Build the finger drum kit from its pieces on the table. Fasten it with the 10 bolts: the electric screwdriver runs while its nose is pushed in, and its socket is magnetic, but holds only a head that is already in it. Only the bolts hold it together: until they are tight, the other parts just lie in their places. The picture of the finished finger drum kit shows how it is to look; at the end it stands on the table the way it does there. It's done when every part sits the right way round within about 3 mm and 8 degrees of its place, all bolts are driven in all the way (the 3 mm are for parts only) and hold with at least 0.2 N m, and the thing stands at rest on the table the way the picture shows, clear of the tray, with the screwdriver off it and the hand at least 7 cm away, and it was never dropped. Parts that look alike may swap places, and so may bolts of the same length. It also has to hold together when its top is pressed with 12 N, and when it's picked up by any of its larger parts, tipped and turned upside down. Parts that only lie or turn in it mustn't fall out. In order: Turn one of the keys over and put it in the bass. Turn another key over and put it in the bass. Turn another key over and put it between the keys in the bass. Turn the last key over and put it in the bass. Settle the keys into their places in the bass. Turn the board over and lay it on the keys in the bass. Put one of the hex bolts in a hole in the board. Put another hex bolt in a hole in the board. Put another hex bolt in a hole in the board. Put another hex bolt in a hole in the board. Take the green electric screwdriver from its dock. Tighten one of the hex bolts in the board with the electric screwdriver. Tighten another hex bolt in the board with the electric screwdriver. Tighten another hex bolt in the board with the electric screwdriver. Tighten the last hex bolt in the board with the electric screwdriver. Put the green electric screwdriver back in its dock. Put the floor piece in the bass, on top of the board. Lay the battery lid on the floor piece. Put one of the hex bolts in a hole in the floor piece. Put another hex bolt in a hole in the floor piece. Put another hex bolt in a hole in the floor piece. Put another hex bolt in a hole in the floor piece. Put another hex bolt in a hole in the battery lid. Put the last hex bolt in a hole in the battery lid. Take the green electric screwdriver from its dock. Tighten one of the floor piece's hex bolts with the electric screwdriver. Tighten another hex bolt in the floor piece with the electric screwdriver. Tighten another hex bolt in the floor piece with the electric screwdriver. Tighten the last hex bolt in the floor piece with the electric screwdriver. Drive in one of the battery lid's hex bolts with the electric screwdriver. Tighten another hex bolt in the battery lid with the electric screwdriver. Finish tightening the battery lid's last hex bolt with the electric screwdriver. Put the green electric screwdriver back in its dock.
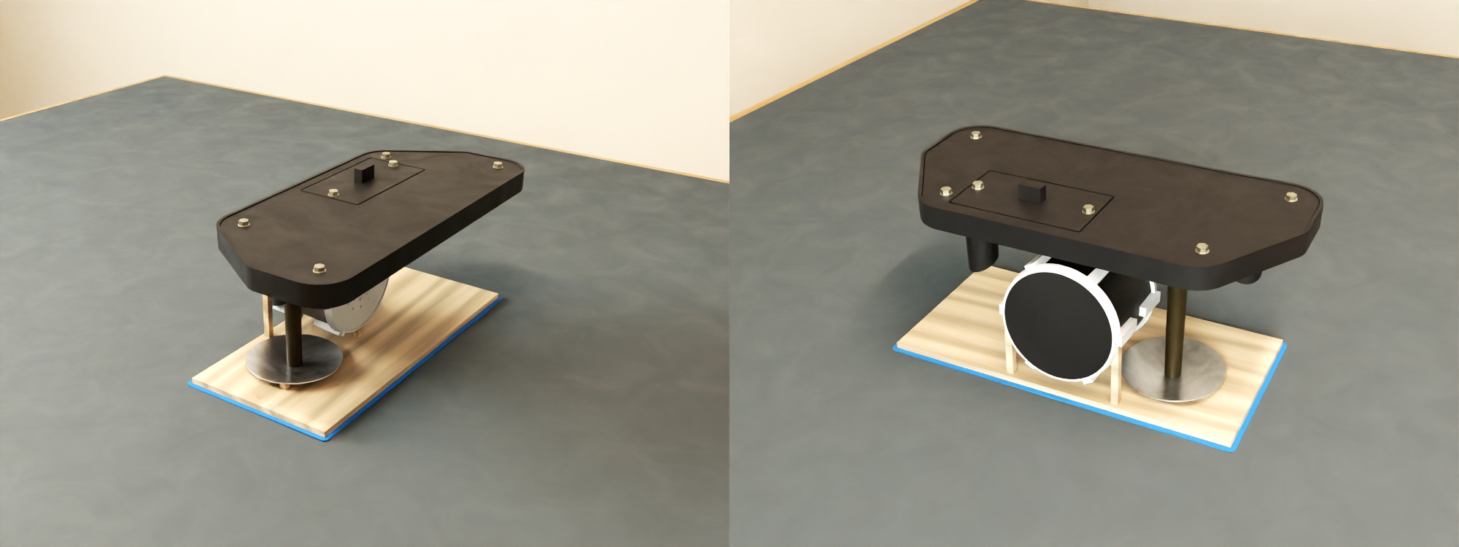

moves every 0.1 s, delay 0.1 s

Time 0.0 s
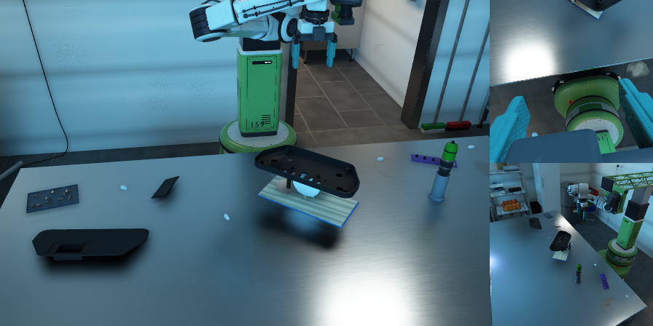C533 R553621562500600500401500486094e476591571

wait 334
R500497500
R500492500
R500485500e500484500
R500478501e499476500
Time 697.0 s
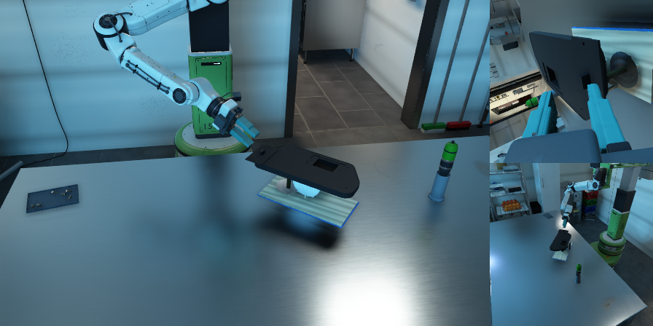C533 R511666532567559456450581533034e401597586

R505493496516500525500
R505494496516500525500
R506494496516500524500
R506494496516500524500
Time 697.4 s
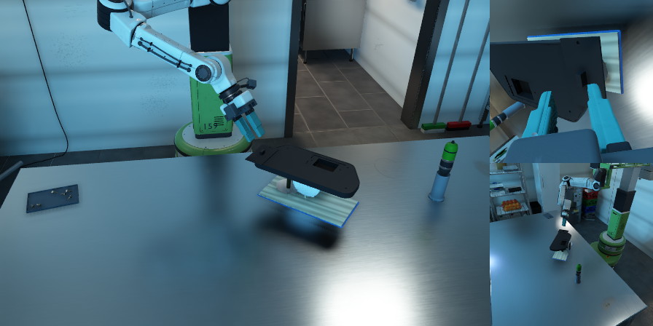C533 R513664530541587473427549548034e418576565

R505494496515500524500
R505495497514500522500
R505497498513500519500
R504500498511500515500
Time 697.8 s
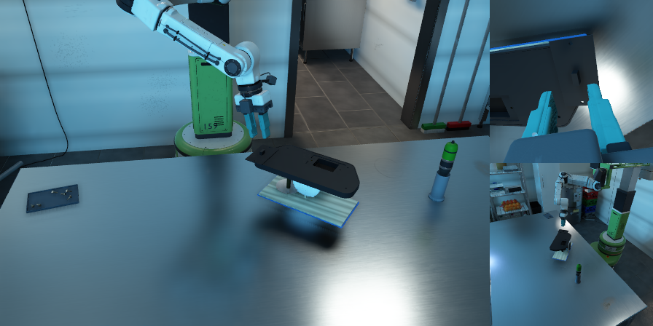C533 R515662529510599493417512554034e438567553

R503504498507500511500
R502509499503500506500
R501510500
R500506500
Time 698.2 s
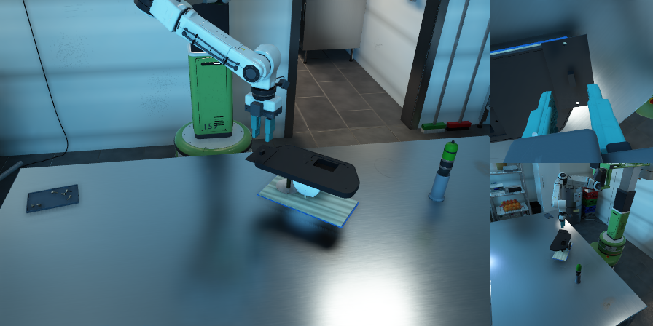C533 R516664529500600500416500555034e446569550

R500502500
hold
hold
hold
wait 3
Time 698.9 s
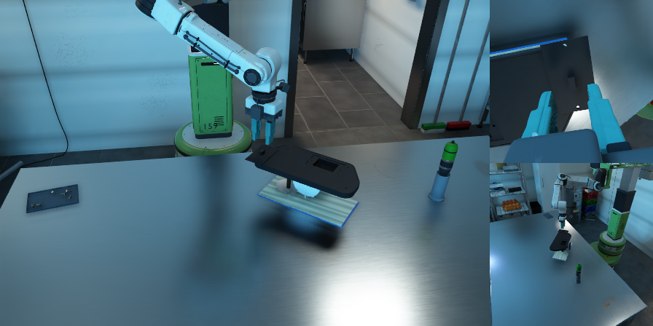C533 R516665529500600500416500555034e446569550

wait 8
R500500500500500500495
R500502500
R500507500500500500495
R500512501
R500515501500500500504
R500514500500500500504
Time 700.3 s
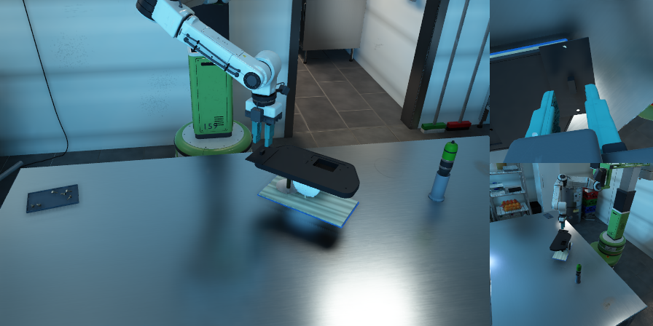C533 R516669529500600500416500555029e446572549

R500512500
R500509501
R499508501500500500496
R499508500
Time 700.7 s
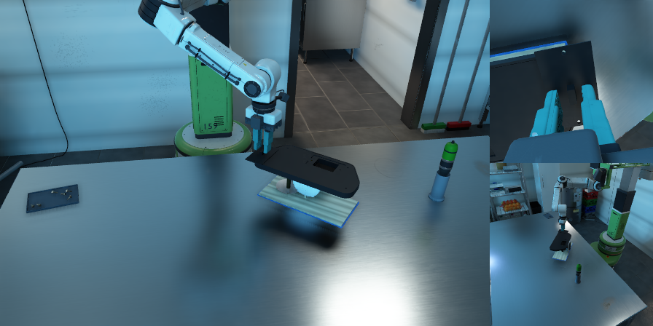C533 R516674529500600500416500555019e447575549

R500507500
R500504500
R500502500
R500500500
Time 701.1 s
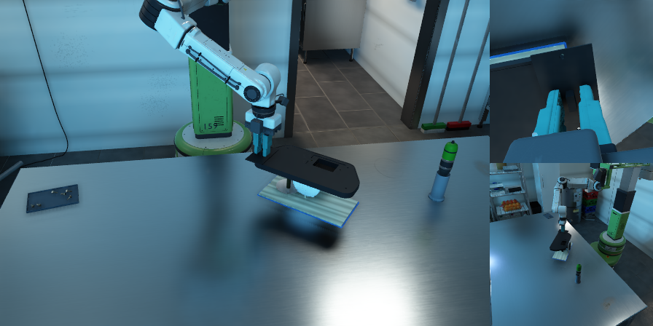C533 R516677529500600500416500555019e447577548

hold
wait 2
R500500500500500500497
hold
hold
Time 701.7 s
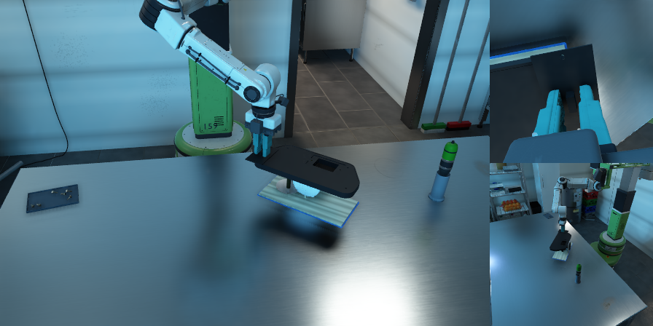C533 R516677529500600500416500555019e447577548

hold
R500499500500500500497
hold
R500499500500500500497
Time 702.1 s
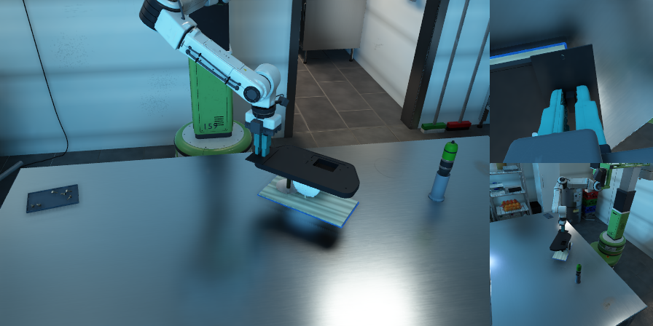C533 R516677529500600500416500555013e447577548

hold
R500500500500500500497
hold
hold
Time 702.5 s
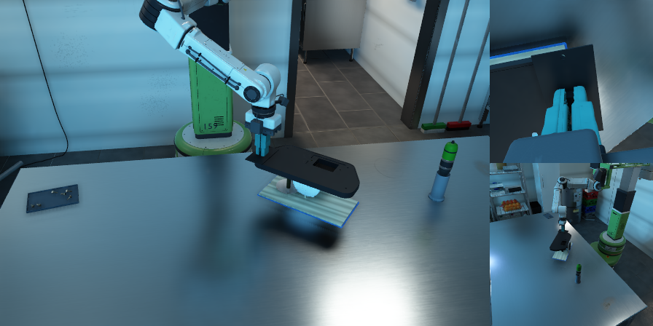C533 R516677529500600500416500555007e447577548

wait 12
R500499501
R501494500
R503489499500502500500
R510488497500508500500
R518490496500515500500
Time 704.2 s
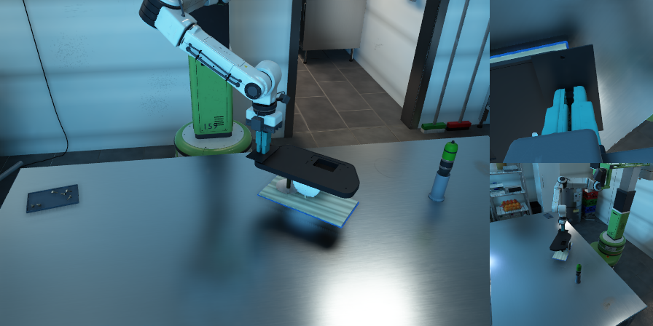C533 R518673528500600500419500559007e448575548

R523491495500521500500
R525492494500525500500
R526493493500528500500
R526494493500530500500
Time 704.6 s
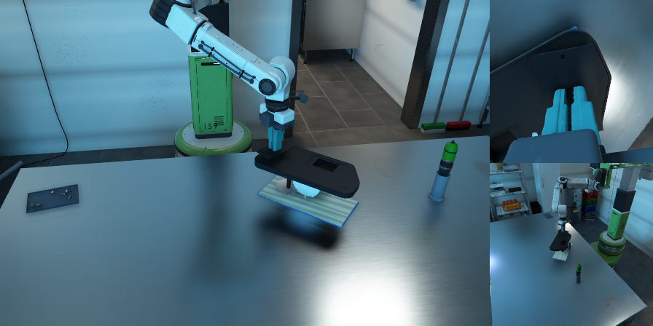C533 R530670525500600500449500586007e457574546

R526495493500530500500
R525497493500530500500
R525498494499530500500
R524499494499530499500
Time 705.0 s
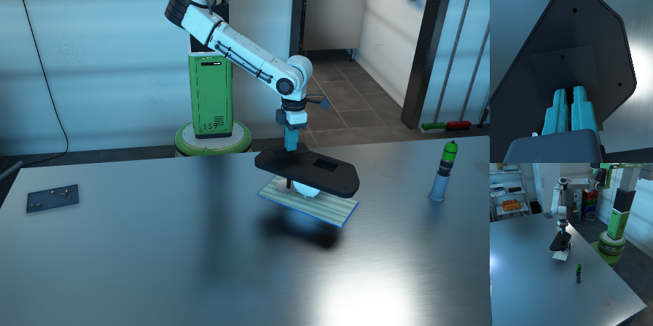C533 R539669523500600500486500599007e468575544

R525500494500530499500
R525501493500530500500
R526502494500529500500
R525502493500527500500
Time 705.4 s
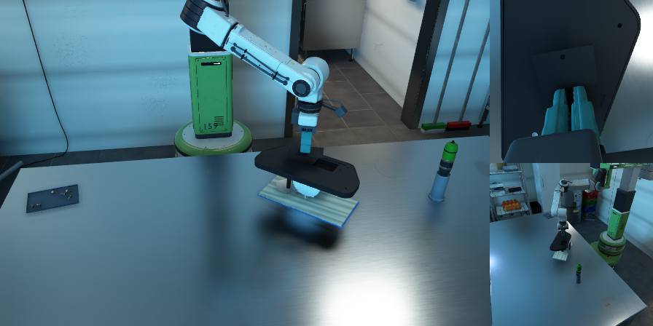C533 R550669520500600500529500596007e478577544

R523503494500522500500
R520504495500517500500
R513506497499511500500
R507507498499506500500
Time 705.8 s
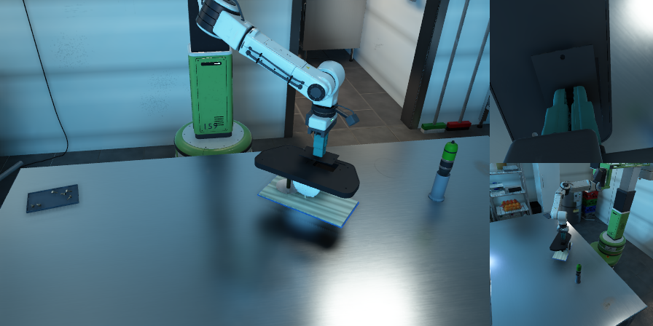C533 R558671518500600500553500585007e487580544

R503505499
R501502500
R500500500
hold
hold
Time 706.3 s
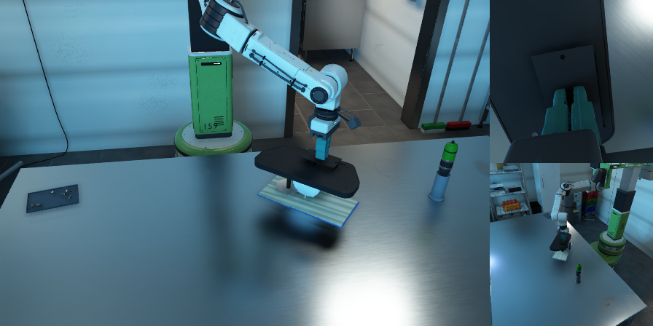C533 R559673518500600500555500584007e488581544

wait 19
R502501500502500499500
R506503499504500499500
R508505499504500499500
R508505499504500499500
